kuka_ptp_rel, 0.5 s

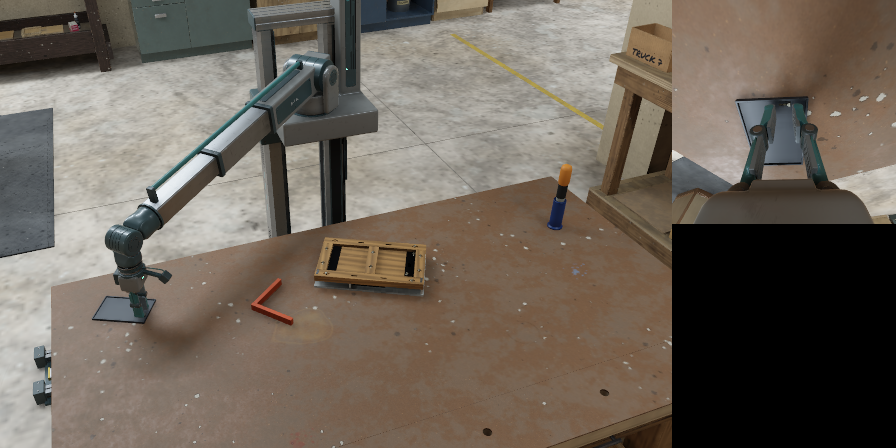R joints 47 83 242 242 0 -83 68, 691 -680 27, 0 0 -100, 91 -42 0, 21. Torso joints 640. Base. Camera 2134 -567 1209, -79 25 -56, 31 95 -2

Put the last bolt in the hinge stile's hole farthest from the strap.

PTP_REL {A1 0.08, A2 -0.43, A3 0.7, A4 0.7, A5 0.00, A6 0.42, A7 -0.07}
